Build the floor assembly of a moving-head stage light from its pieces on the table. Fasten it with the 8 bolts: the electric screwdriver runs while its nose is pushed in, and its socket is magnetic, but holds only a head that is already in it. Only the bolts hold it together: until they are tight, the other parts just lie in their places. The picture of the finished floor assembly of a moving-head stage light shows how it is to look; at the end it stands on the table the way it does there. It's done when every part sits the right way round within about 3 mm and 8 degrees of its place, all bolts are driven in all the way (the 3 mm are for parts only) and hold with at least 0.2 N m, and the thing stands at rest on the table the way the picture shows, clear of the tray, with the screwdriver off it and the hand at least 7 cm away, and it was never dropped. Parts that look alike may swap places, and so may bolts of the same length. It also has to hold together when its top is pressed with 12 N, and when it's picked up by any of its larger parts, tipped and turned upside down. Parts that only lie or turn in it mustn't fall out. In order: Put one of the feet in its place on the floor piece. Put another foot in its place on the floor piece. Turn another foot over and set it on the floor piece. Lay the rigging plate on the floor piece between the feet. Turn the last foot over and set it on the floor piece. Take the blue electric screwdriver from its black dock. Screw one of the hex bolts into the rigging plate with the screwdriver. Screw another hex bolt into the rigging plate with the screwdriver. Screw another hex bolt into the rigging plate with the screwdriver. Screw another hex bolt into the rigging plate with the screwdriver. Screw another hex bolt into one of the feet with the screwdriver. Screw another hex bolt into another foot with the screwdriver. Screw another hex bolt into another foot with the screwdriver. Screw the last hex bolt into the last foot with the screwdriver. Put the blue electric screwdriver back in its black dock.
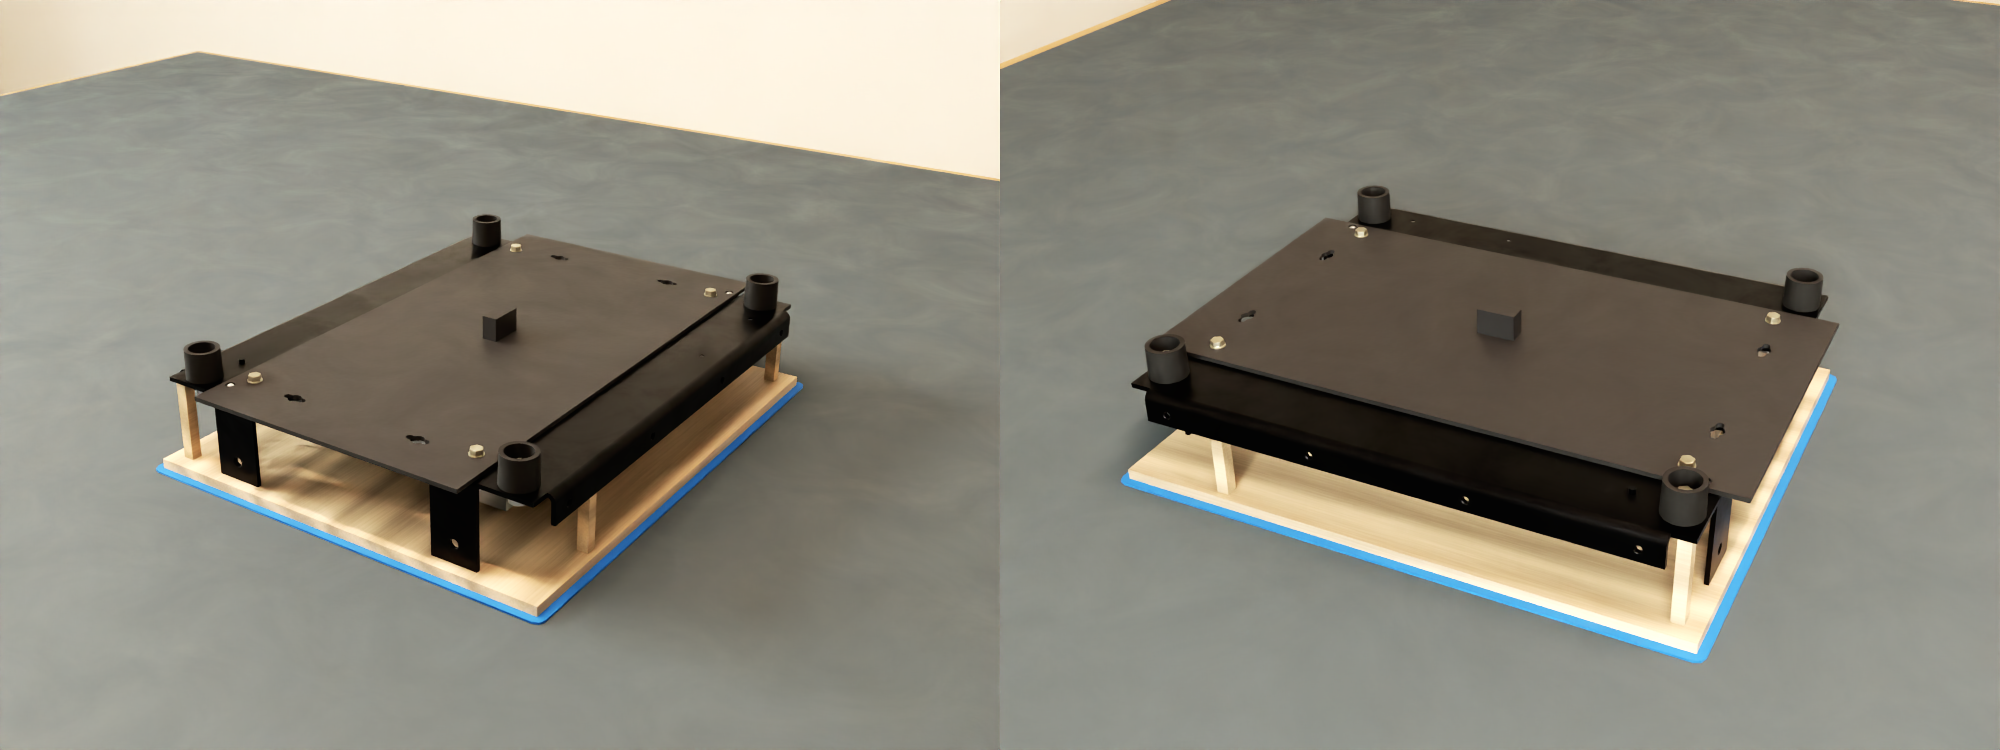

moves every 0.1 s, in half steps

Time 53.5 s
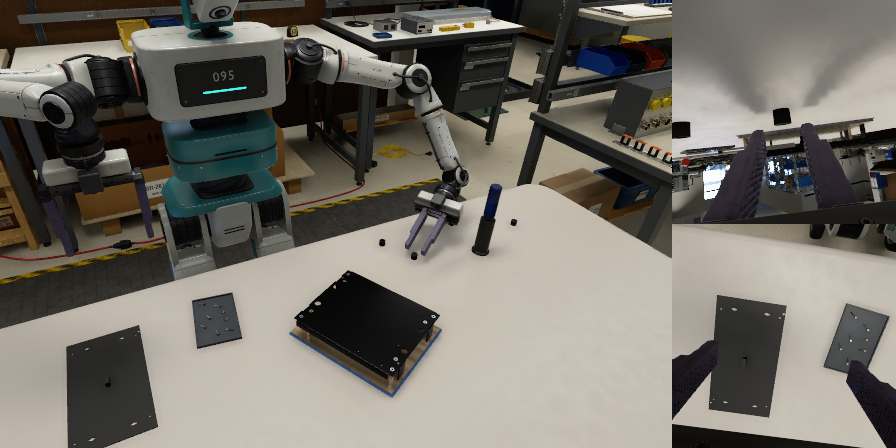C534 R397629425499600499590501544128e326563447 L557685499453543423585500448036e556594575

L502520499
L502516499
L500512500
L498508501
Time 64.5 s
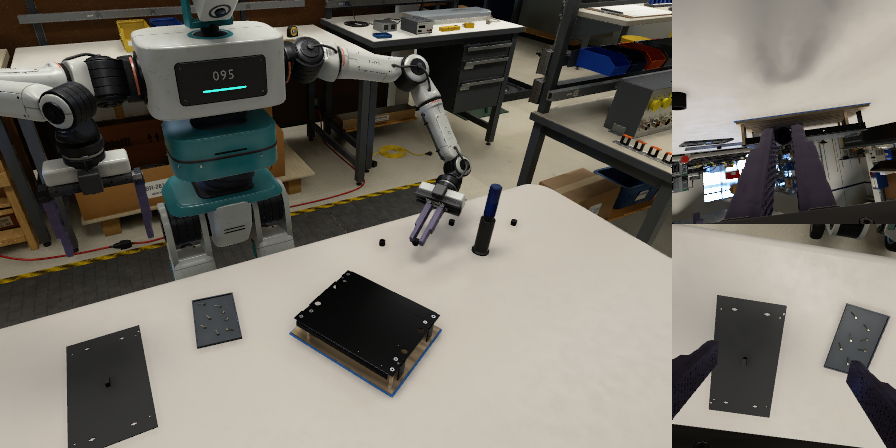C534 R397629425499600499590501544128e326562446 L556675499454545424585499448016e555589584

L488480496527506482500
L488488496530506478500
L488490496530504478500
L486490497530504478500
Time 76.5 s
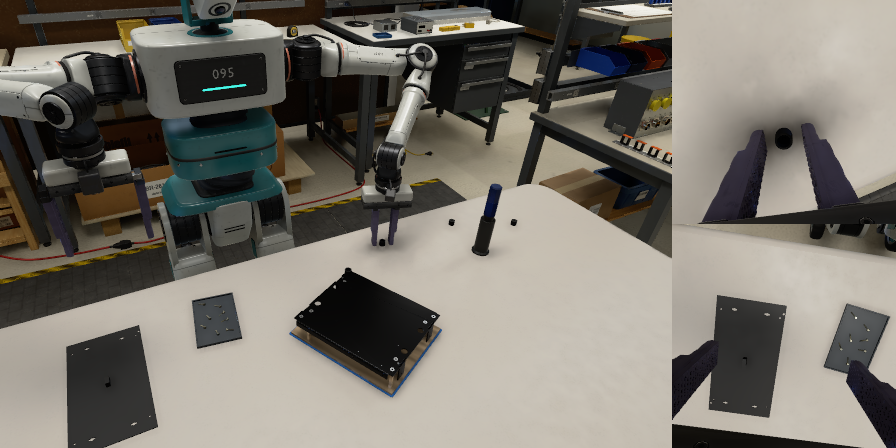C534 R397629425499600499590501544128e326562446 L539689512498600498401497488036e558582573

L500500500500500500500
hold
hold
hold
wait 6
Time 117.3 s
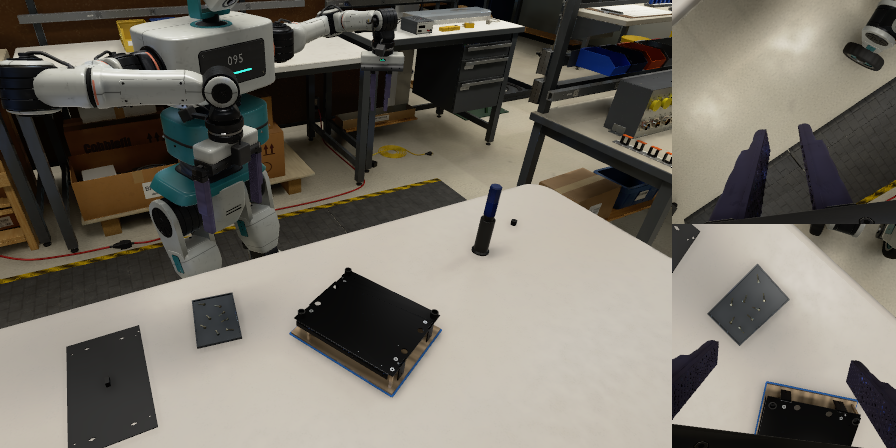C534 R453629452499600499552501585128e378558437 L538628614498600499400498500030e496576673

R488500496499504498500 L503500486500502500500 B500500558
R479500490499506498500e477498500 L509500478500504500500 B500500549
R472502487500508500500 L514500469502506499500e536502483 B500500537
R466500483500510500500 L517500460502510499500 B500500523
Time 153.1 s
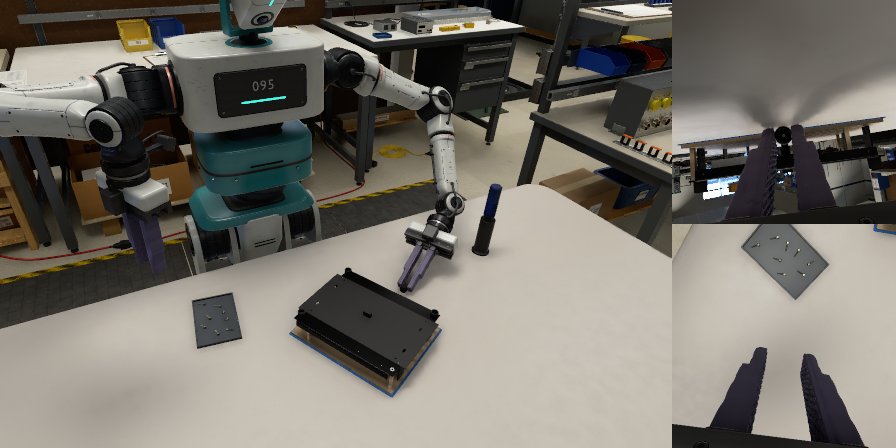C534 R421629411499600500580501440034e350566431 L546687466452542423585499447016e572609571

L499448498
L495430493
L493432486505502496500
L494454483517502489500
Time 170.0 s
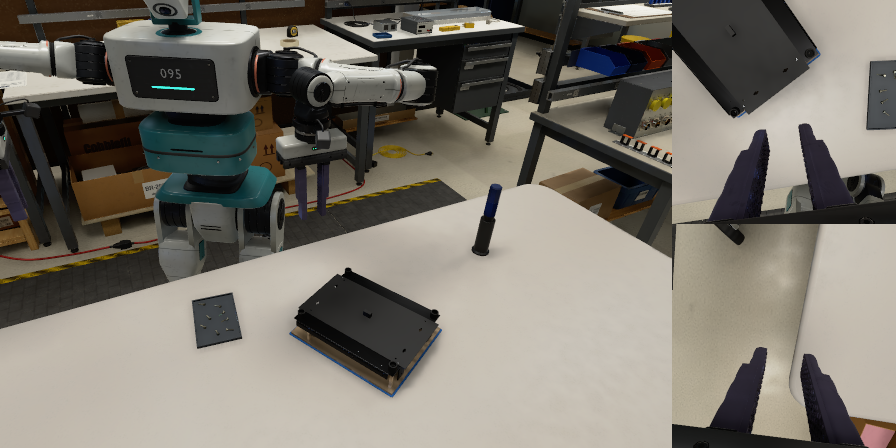C534 R343629447499600501549501413034e287561502 L496628455498600497411497454031e546574504

R507500495500498500500 L505500502 B532503580
R504498499 B532503578
R496498501 L497500499 B531502575
R492500503 L496500495 B529502572
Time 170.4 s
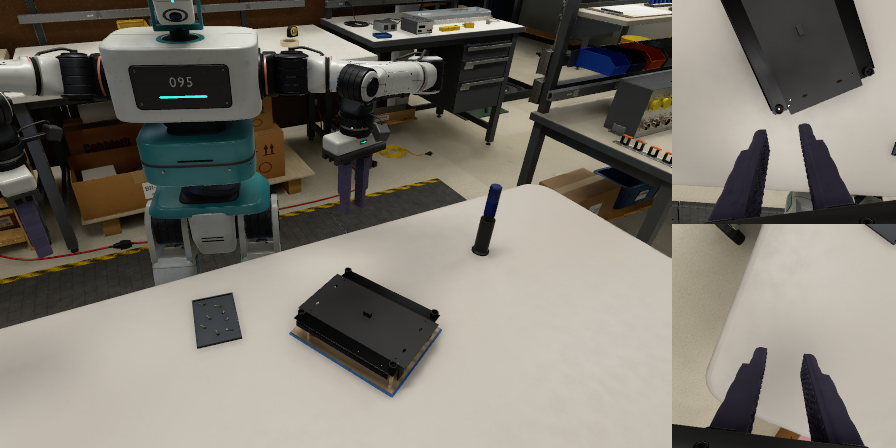C534 R369629419499600501569502427034e303561458 L516628463499600497424497435031e553574523

R491500505498502501500 L493500494502502499500 B527502568
R489500506500504500500 L494500489500504500500 B525501563
R483500506500504500500 L493500486500504500500 B523501556
R477500506500506500500 L489498483500504500500 B520501549
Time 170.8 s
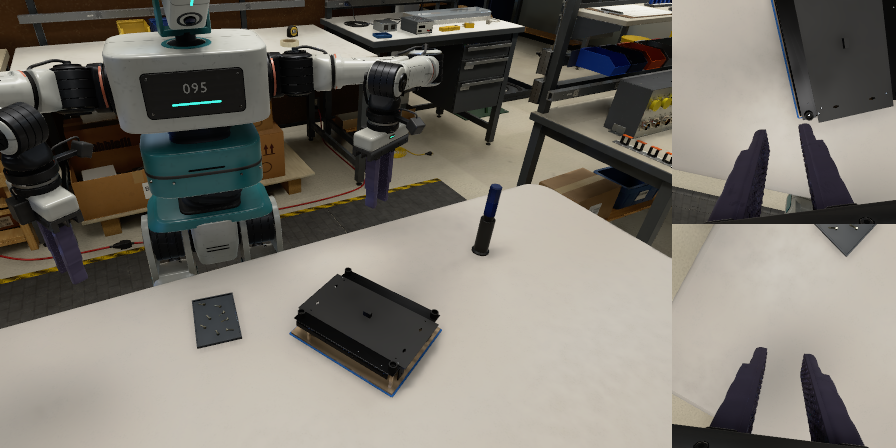C534 R391629403499600501579501439034e320562428 L529628469499600497436497423031e556574536

R475500507500506500500 L488500479500506500500 B517501541
R475500507500506500500 L489500476500508500500 B513500533
R470500507499508498500 L488500473500508500500 B509500524
R468500505499508498500 L485498471500508500500 B506500515
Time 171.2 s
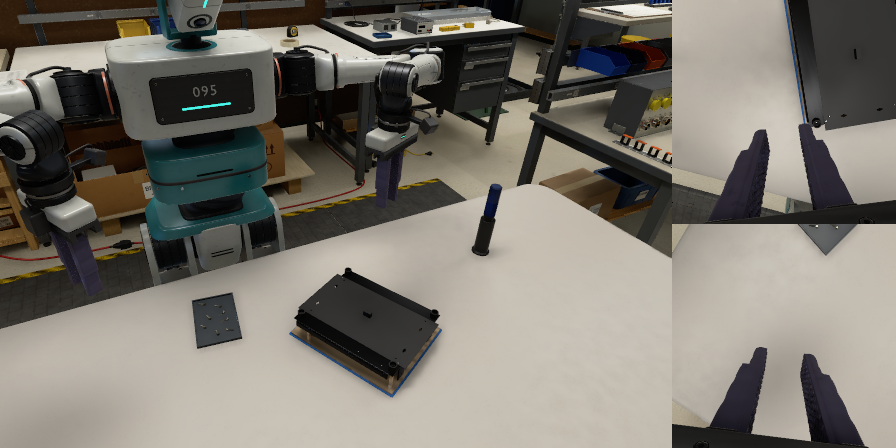C534 R398629397499600500582501442034e327563416 L533628469499600497439497421031e557573538

R467498508500508500500 L485498471500508500500
R469500507500508500500 L488500473500506500500
R476500504500506500500 L490500478499506498500
R486500503 L493500488
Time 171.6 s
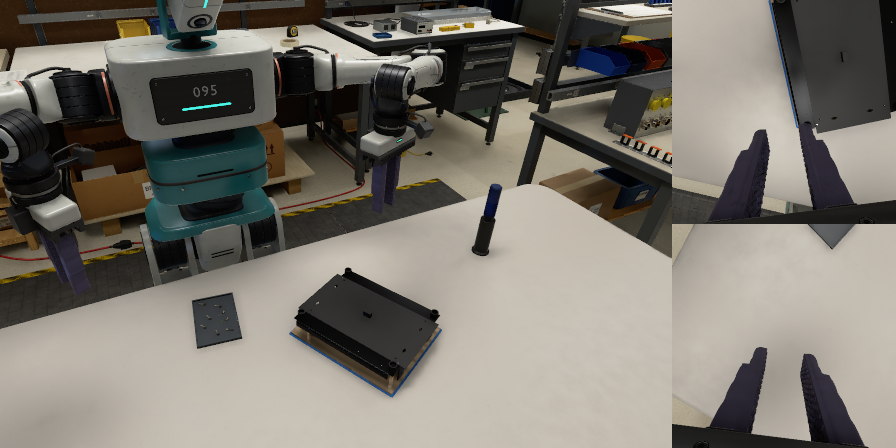C534 R393629398499600500579501438034e322565418 L531628464500600498435498424031e557573532

R494500502 L498500494
L501500497
L499500498
hold
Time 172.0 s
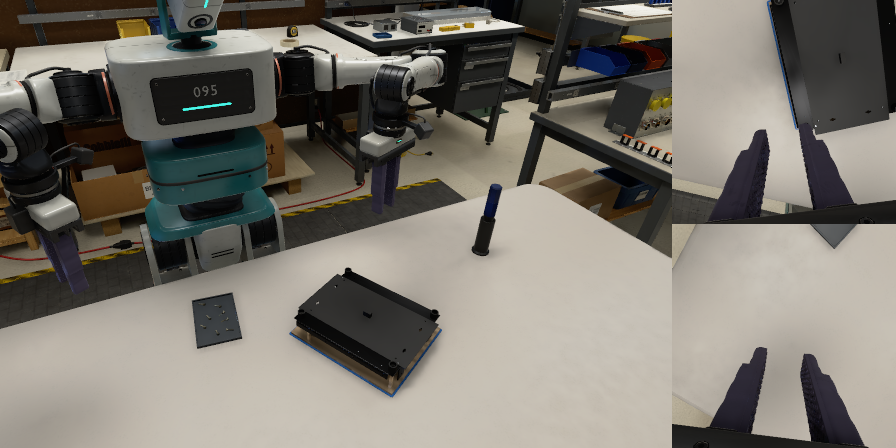C534 R392629398499600500579501438034e322566419 L531628463499600497435498424031e557573531

hold
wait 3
R500500500500500500474 L500500500500500500521
R507508506500502500500 L513500506500496500500
R518518515500506500500 L530500517500492500500
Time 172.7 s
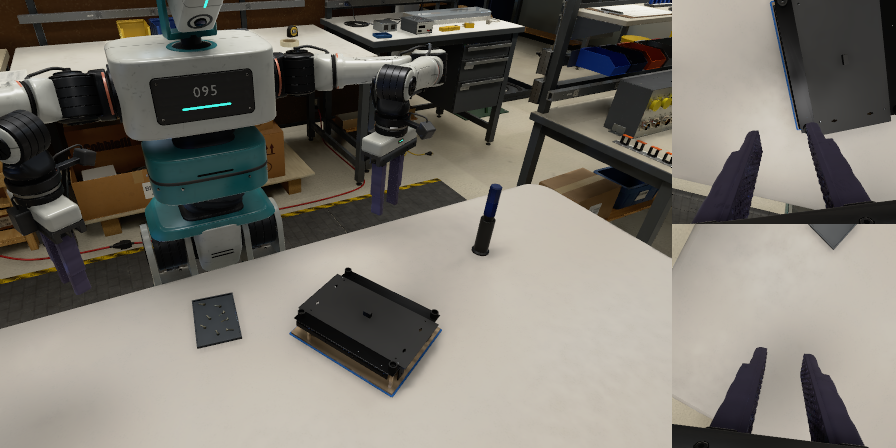C534 R393630399499600500578501437034e322566419 L533628464500600497437498423052e557573532

R530532525500510500500 L549500529500486500500
R540546534500512500500 L565502538500482500500
R548554538500514500500 L577502547500480500500
R551558541500516500500 L585500552500476500500
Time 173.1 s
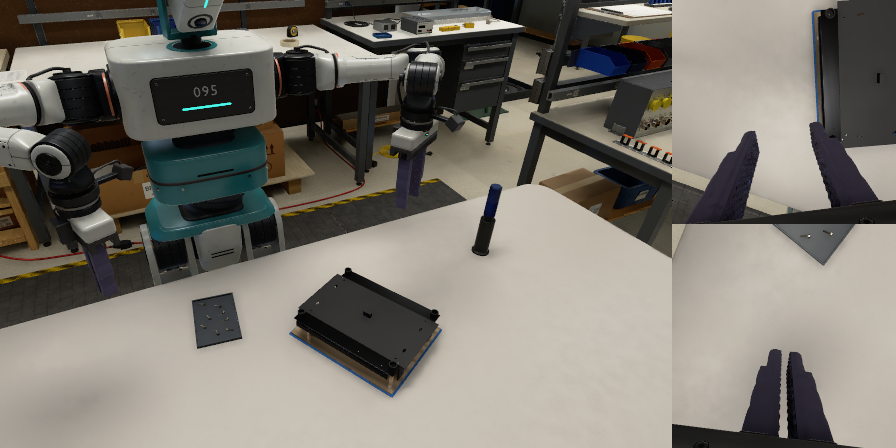C534 R403641406498600500571501430007e329566414 L547628473499600497448497414052e556574544

R553558540500516500500 L588500553500476500500
R554556542499516498500e557506469 L588502553500478500500
R554556544499516498500 L586502554502478499500
R554556544500516500500 L586502554501476497500
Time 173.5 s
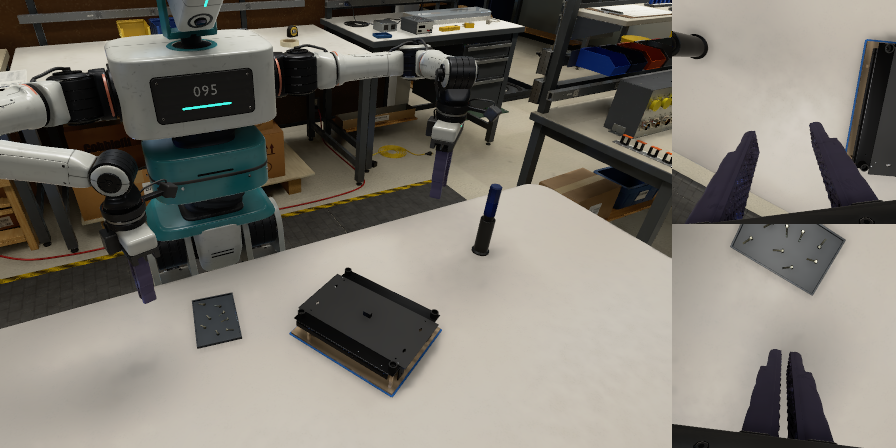C534 R415654416498600500562501422007e342568406 L566629486499600497464497407052e553576556

R555556546502516499500 L587500551501476497500
R556556548501516497500 L588500549500476500500
R555558546499516498500 L588500549500476500500
R556558543499518498500 L587498551501476497500
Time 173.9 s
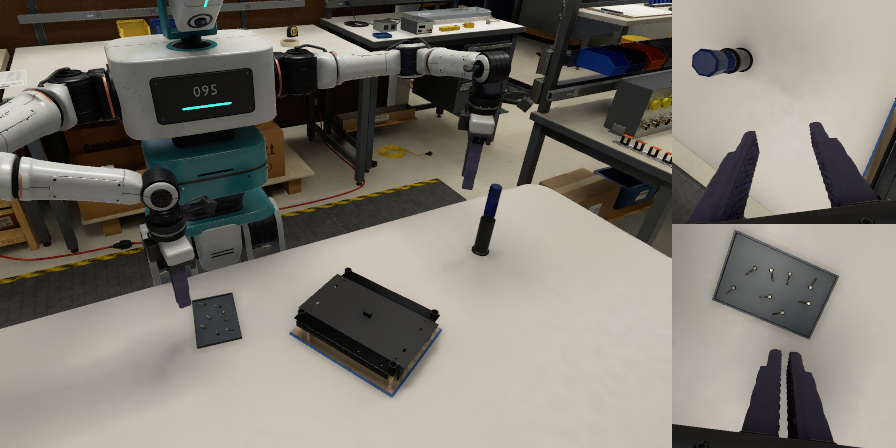C534 R427666426498600500552501415007e359575401 L585629497499600497482497402052e551576561

R556560541499518498500e580536492 L587498551501476497500
R552560543500516500500 L585500552499476498500e501502497
R543552535500512500500 L576502545499480498500
R533544526499508498500 L559504534501484497500
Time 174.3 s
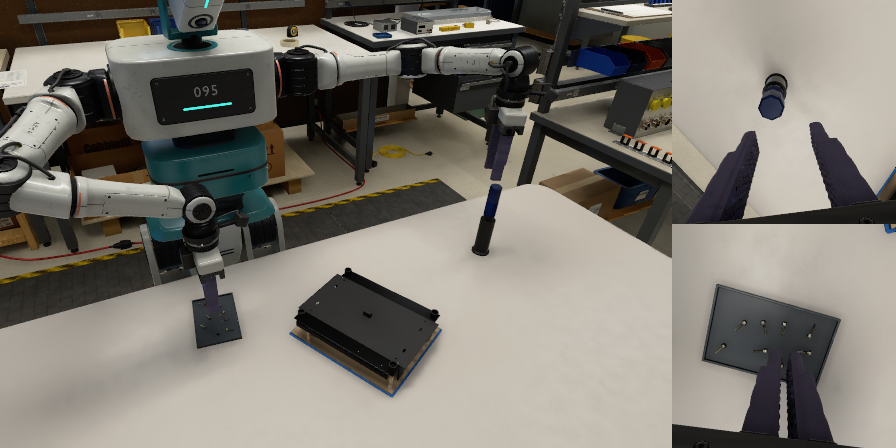C534 R438679435498600500542501409007e377583400 L602629508500600497499497400052e551576561

R516538513499506498500 L535512519501490497500
R506526504 L517516506
R501516502 L505514502
R502510499 L502510499
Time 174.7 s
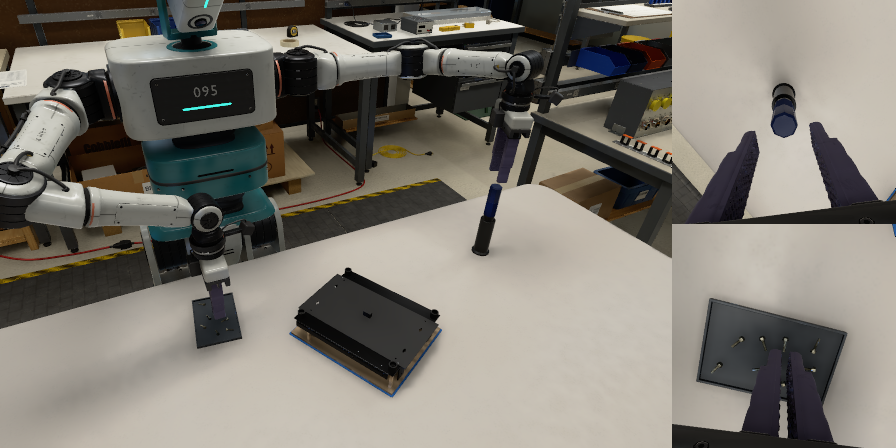C534 R439684436498600500540500409007e380587401 L606632510501600497502497400052e552576560

L500506500
R500502500 L500504500
hold
hold
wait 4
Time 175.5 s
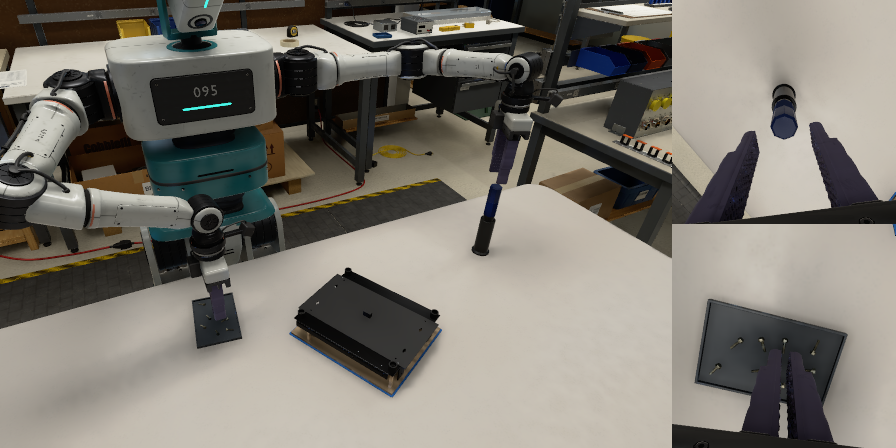C534 R439685436499600500540500409007e380588401 L606632510501600497502497400052e551577560

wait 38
R500502500 L500502500500498500500
R500506500 L500512500500494500500
R501512502502498499500 L502524499500490500500
R501516502502496499500 L504536499500484500500
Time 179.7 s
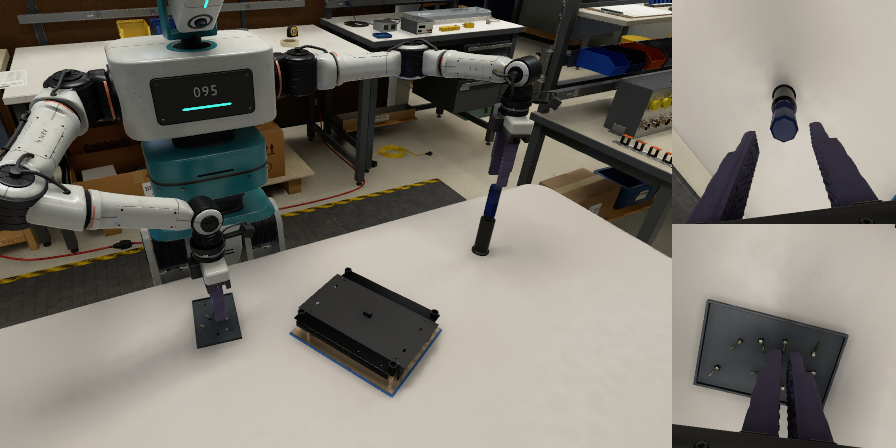C534 R439686436499600500541501409007e380589401 L606635510501600497506497400052e551577560

R501518502500496500500 L503546497501482502500
R501516504 L499558498501482502500
R501512502 L500566500500484500500
R500508500 L501566502499486498500
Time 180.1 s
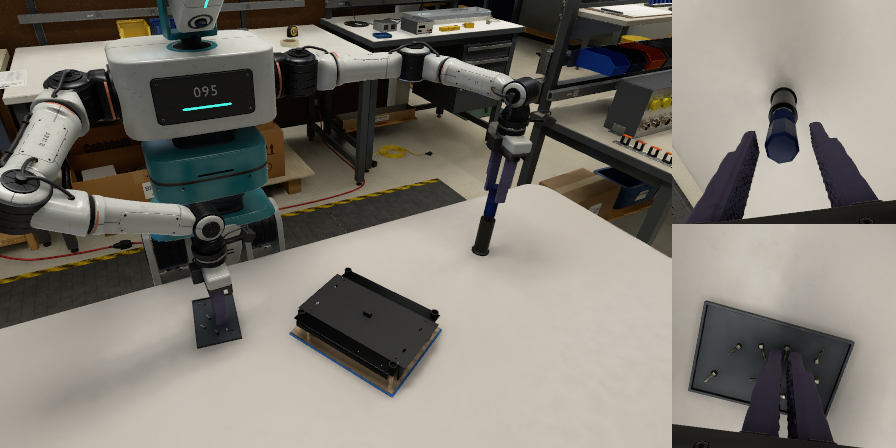C534 R439689437499600500543501410007e381591402 L606647510501600498519498402052e552578559

R500508500 L501560502499488498500
R502508499 L500546500
R502506499 L499532498498498501500
L500522500
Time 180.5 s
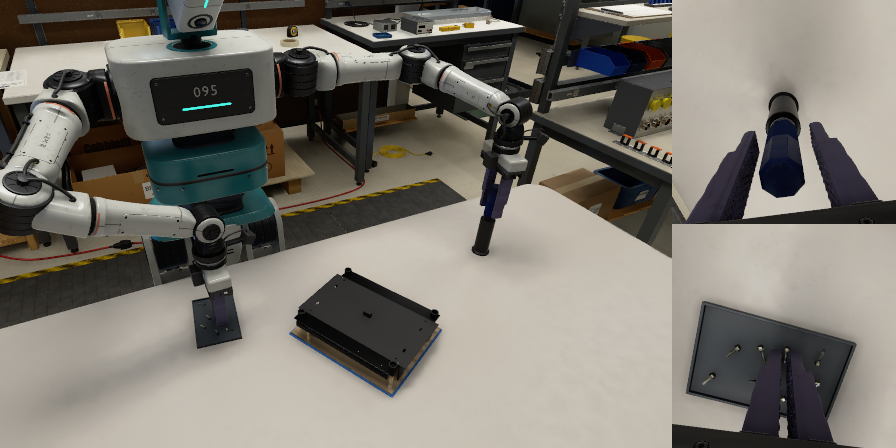C534 R439690437499600500543501410007e381591402 L606658510501600498525498403052e552578559

L502514499
L500506500
L500502500
hold
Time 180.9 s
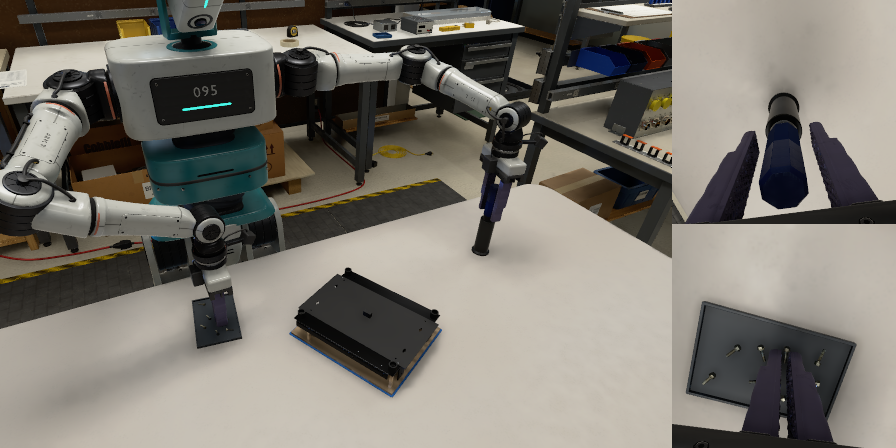C534 R439690437499600500543501410007e381591402 L606660510501600497525497403052e552579558

L500502500500500500460
L500500500500500500460
L500500500500500500460
hold
L500500500500500500463
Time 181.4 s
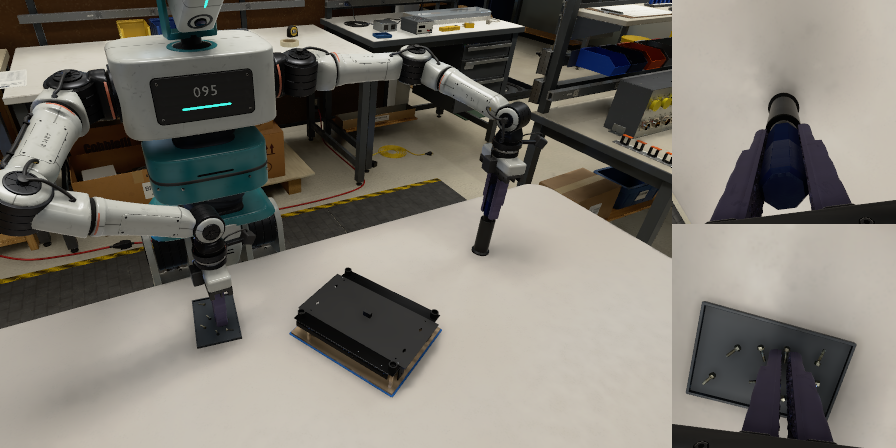C534 R439690437499600500543501410007e381591402 L606660510501600497525497403029e552579559

hold
hold
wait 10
L501484502
L501464502
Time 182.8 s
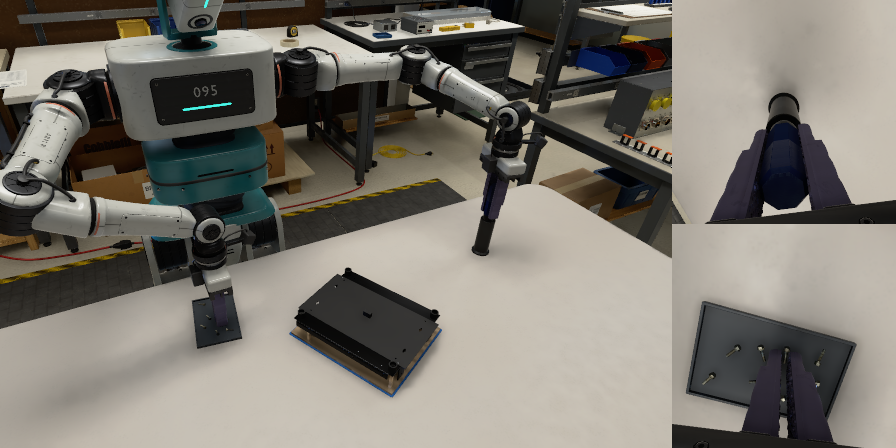C534 R439690437499600500543501410007e381591402 L606659510501600497525497403029e552579559

L500438500
L499420498
L497408497
L492404496
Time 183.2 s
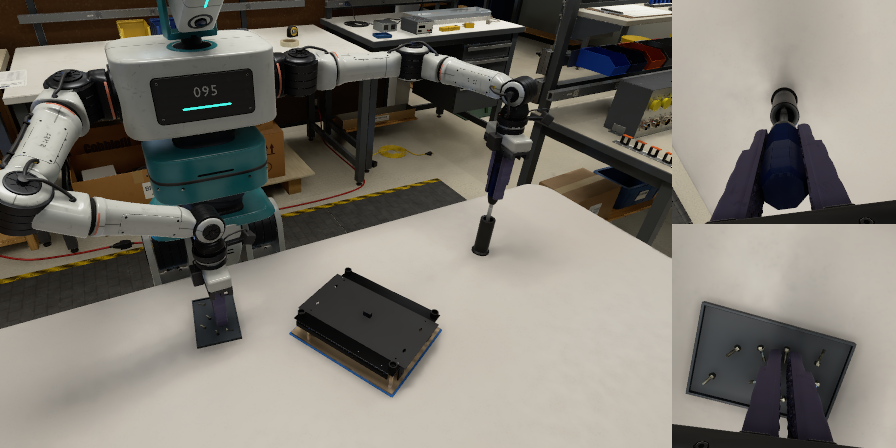C534 R440690437499600500543501410007e381591402 L606643510501600497525497403029e551577561

L478406487
L464414473502502499500
L445434460502506499500
L430452453501508502500
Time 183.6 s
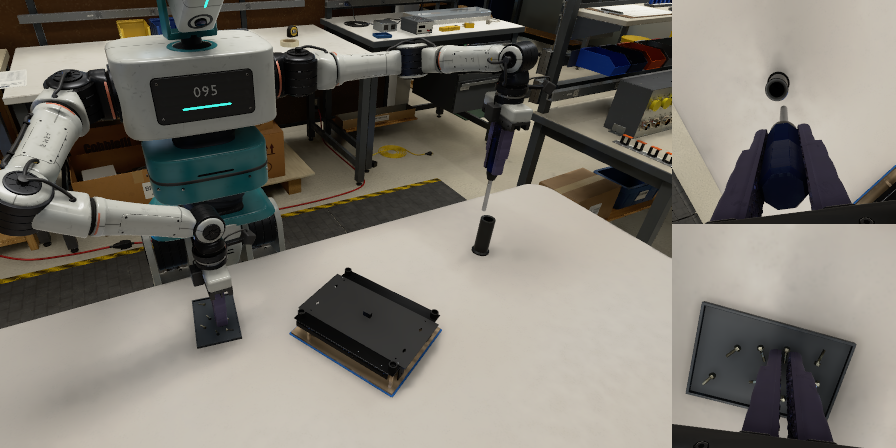C534 R440690437499600500543501410007e381591402 L598624505502600498523497403029e552576560

L421468448501508502500
L418480445499508503500
L416486444499508503500
L417488441501508502500
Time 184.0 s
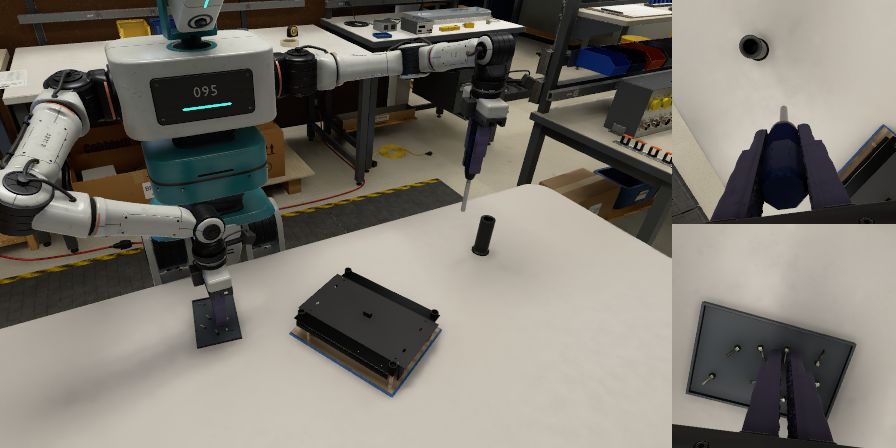C534 R440690437499600500543501410007e381591402 L580619493502600498517497401029e552576557

L417492441501508502500
L415496442499508503500
L416494444498508501500e510492462
L414492444500510500500
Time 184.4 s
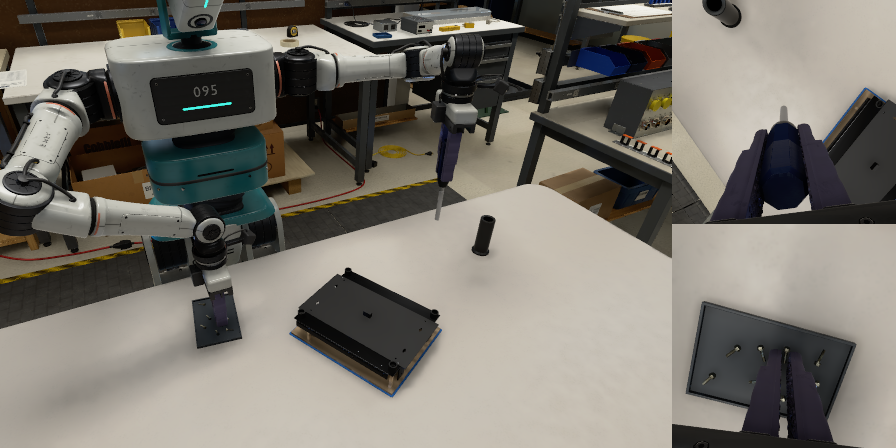C534 R440690437499600500543501410007e381591402 L562617481502600498511497401029e555575549

L414492444501510502500
L412492447499508503500e508494442
L414490446499508503500
L416488445501508502500e503488427
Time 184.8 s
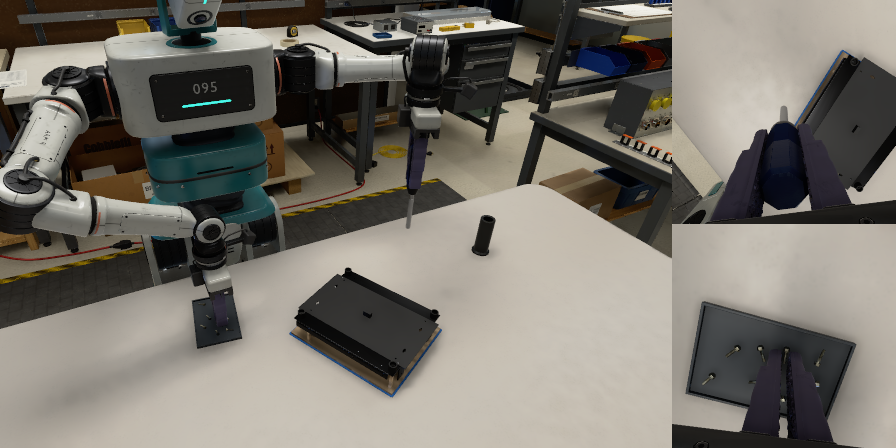C534 R440690437499600500543501410007e382591402 L543615469501600497504497400029e557574536

L417486443500508500500
L417482441498508501500e493474422
L415482442499508503500
L417484443499508503500e483460423
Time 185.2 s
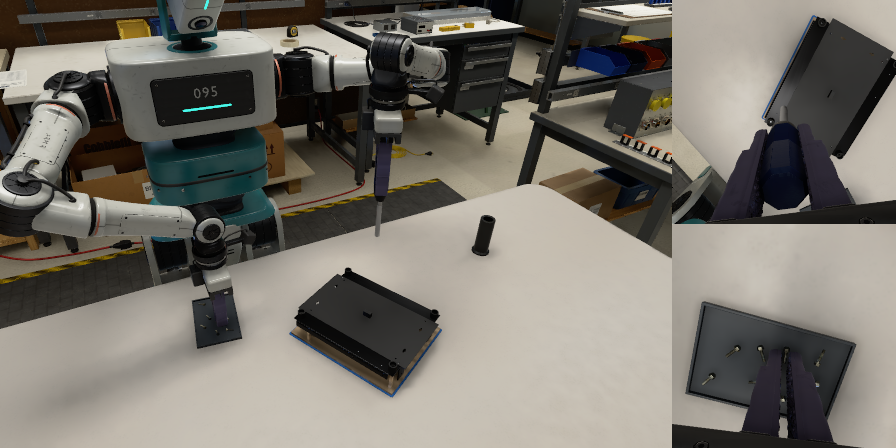C534 R440690437499600500543501410007e381592402 L524612456501600498498498400029e556569517

L427488452500506500500
L441490462498506501500e481474447
L461494474
L477494483498502501500
